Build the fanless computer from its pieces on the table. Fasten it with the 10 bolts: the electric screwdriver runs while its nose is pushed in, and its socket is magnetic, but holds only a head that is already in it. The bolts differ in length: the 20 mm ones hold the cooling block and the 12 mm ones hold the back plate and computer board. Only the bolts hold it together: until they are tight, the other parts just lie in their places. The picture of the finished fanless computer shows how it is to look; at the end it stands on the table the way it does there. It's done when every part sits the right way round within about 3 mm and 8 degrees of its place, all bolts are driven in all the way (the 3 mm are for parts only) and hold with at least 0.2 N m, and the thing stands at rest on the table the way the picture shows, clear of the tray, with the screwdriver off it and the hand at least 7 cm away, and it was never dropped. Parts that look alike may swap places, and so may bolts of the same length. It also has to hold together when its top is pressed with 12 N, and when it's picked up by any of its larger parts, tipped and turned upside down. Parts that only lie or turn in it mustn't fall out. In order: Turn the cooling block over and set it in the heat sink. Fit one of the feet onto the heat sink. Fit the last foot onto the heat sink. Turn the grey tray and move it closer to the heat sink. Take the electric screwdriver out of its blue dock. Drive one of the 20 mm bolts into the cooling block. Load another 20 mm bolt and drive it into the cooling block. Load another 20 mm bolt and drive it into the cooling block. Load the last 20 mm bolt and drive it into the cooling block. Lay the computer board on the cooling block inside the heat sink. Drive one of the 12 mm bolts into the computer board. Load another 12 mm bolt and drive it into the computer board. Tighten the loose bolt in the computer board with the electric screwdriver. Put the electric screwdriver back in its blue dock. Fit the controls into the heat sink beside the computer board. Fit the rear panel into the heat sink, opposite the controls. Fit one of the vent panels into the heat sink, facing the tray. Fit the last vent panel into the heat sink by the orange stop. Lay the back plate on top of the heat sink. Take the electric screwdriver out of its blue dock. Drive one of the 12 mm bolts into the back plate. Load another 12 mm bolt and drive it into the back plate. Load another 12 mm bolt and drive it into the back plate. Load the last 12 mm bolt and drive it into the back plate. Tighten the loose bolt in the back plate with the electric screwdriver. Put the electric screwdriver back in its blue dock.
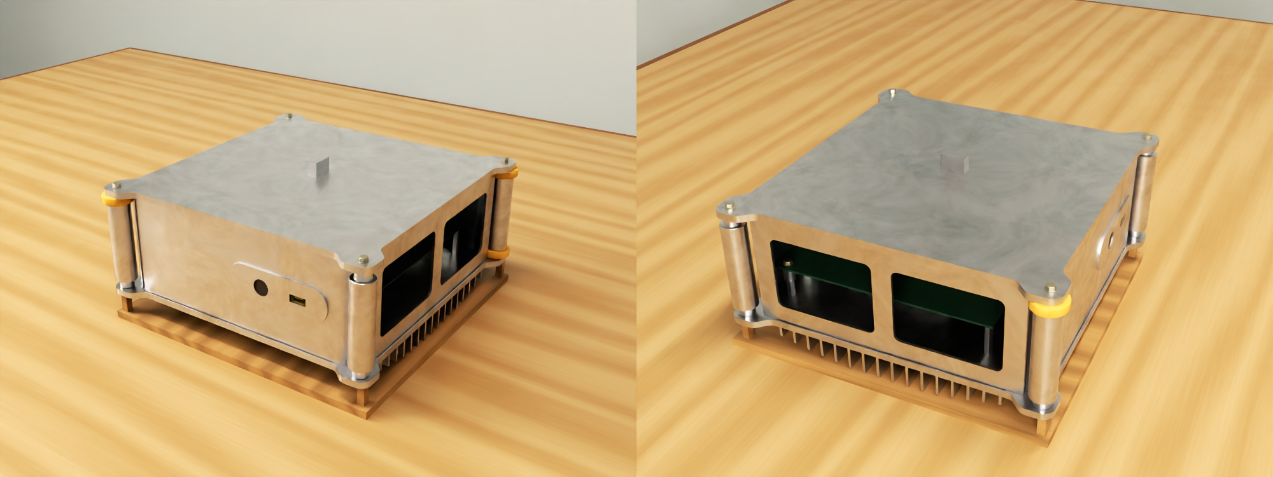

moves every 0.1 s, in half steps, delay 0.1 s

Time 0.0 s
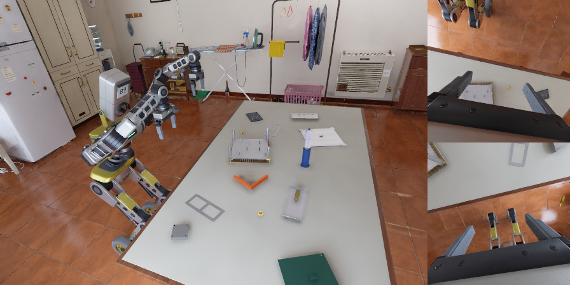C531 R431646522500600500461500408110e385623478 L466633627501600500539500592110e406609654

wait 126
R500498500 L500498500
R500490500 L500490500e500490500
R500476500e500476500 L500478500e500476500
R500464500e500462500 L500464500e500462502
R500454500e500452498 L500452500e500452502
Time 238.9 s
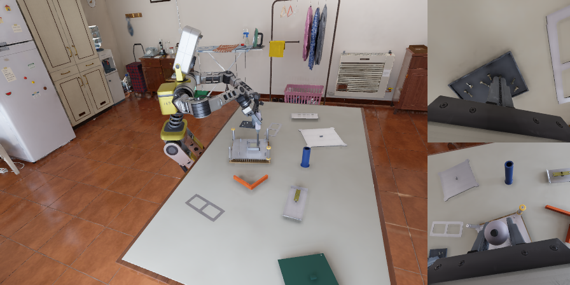C531 R554665567555582485474500404035e476615521 L557718662499600500545501411002e515640715

R500508500
R500510500
R500510500
R498508500
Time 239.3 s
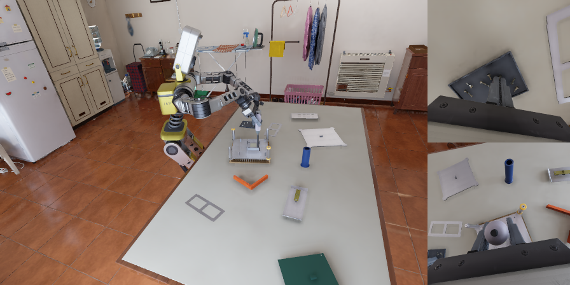C531 R554667567555582485474500404035e476616521 L557718662499600500545501411002e515640715

R498508500
R500510500
hold
hold
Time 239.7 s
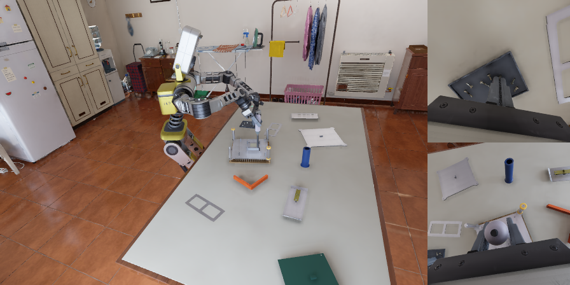C531 R554668567555582484474500404035e476616521 L557718662499600500545501411002e515640715

hold
R500508500
hold
hold
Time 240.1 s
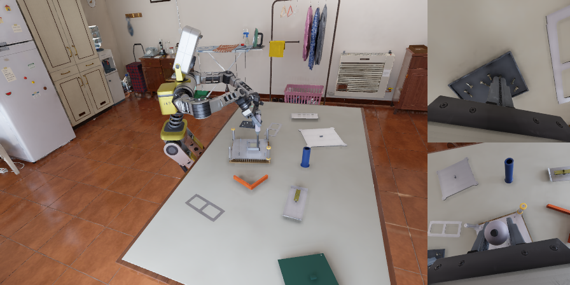C531 R554668567555582484474499404035e477616521 L557718662499600500545501411002e515640715

hold
R500508500
hold
hold
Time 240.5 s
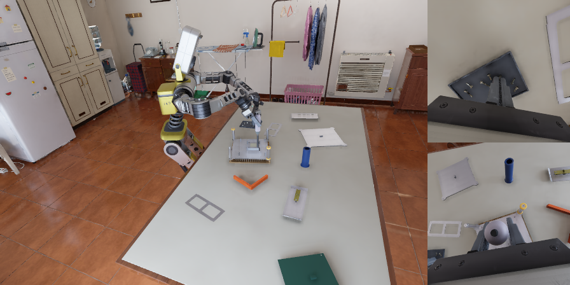C531 R554668567555582484474499404035e477616521 L557718662499600500545501411002e515640715

R500508498
hold
hold
R500510500
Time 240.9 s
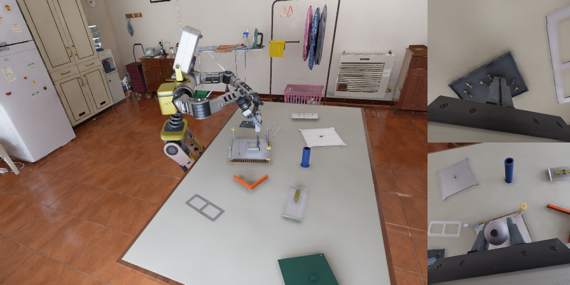C531 R554668567555582485474500404035e476617521 L557718662499600500545501411002e515640715

hold
hold
hold
hold
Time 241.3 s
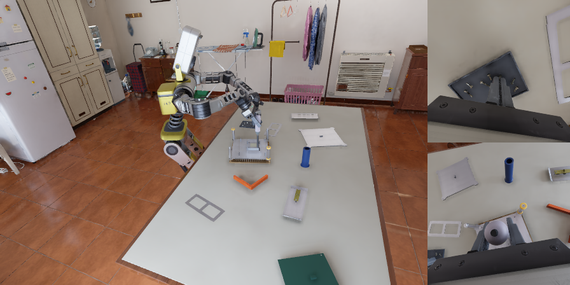C531 R554668567555582484474500404035e477617521 L557718662499600500545501411002e515640715

hold
hold
hold
hold
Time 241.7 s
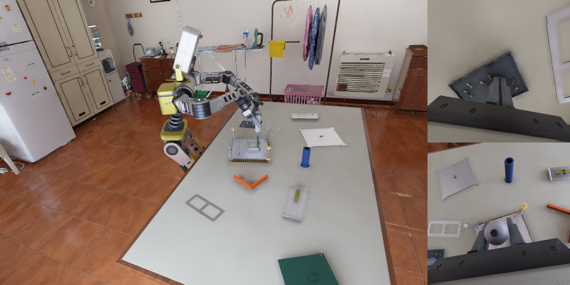C531 R554668567555582484474500404035e477617521 L557718662499600500545501411002e515640715

R500508500
hold
hold
R500510498
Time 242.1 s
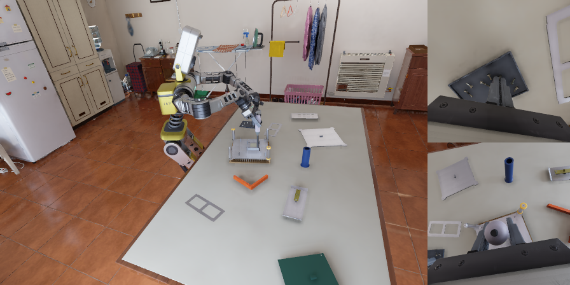C531 R554668567555582484474500404035e477617521 L557718662499600500545501411002e515640715

hold
hold
R500508500
hold
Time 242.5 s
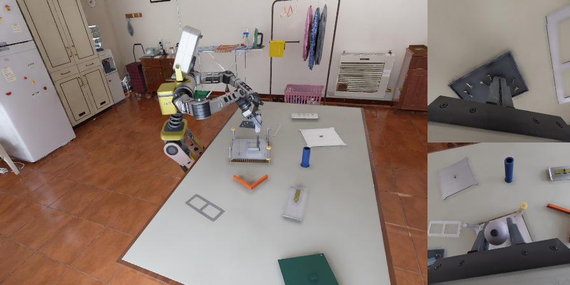C531 R554669567555582485474500404035e476617521 L557718662499600500545500411002e515640715

hold
hold
R500510498
hold
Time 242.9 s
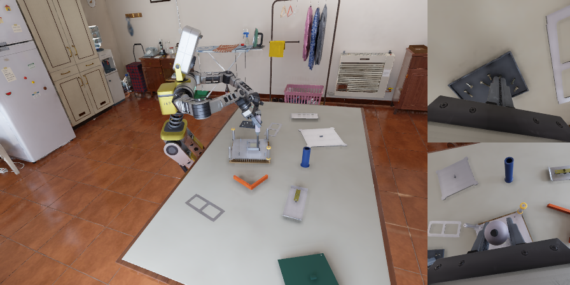C531 R554669567555582485474500404035e476617521 L557718662499600500545501411002e515640715

hold
R500508500
hold
hold
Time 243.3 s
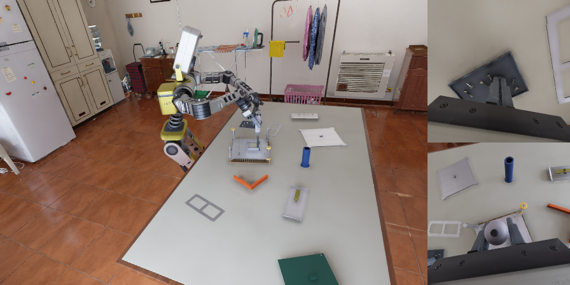C531 R554669567555582485474500404035e476617521 L557718662499600500545500411002e515640715

R500508500
hold
hold
R500508500
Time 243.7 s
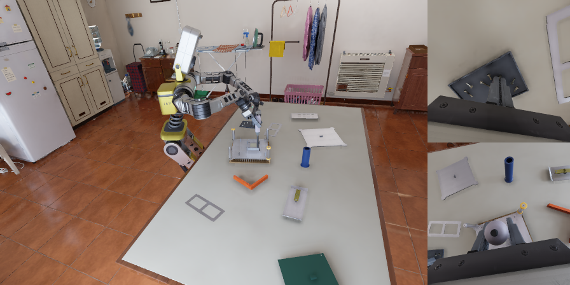C531 R554669567555582485474500404035e477617521 L557718662499600500545501411002e515640715

hold
R500508500
hold
R500508500
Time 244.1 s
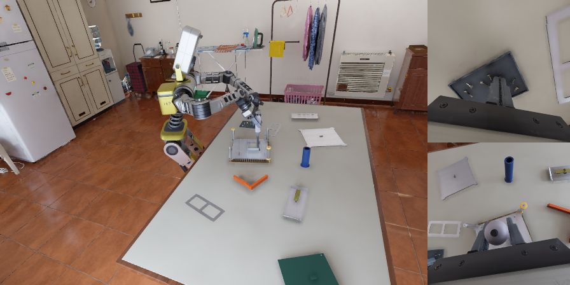C531 R554669567555582484474500404035e477617521 L557718662499600500545501411002e515640715

hold
hold
R498508500
hold
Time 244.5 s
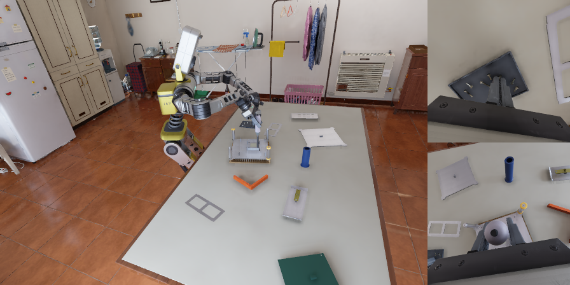C531 R554669567555582485474500404035e477617521 L557718662499600500545501411002e515640715

R500510500
R500510500
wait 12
R500500500 L500488500498502500500
R500486502 L500468498496504498500
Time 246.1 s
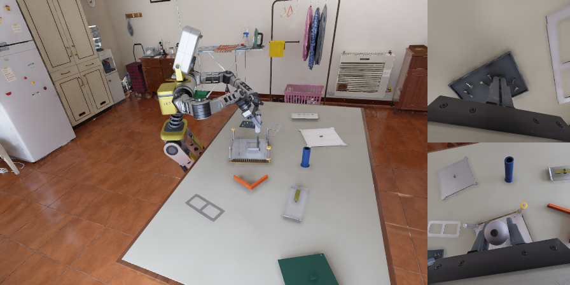C531 R554669567556582484474499404035e477617521 L557718662499600500545500411002e515640715

R498464504e498482502 L501454490485518491500
R499436508 L496452480472536482500
R495434531 L496456474463548471500
R492452561 L495462472461550466500
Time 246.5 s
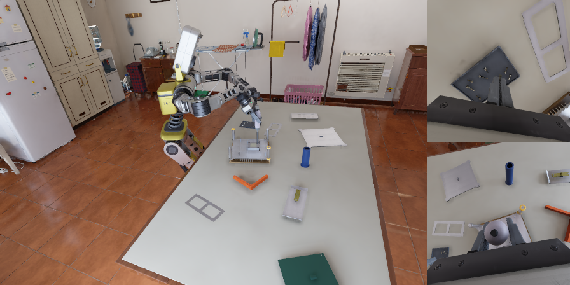C531 R554660568555582485474500404035e476614521 L556709659508599485527484405002e513636722

R490464585 L495466472464550461500
R489468593e551456551 L495464472466548457500
R489472593 L493468472468546455500
R490474591 L491472473470546455500
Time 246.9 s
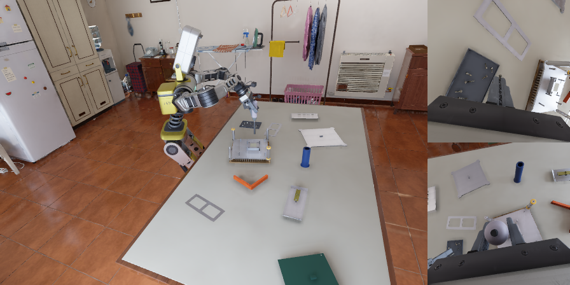C531 R551653586555582484474499404035e485606530 L556701653525585454483457411002e506638736

R490476587 L491478473470546457500
R488476584e536464563 L490484475470544461500
R489478579 L490490479473544464500
R491480573 L490494481477542466500e470568507
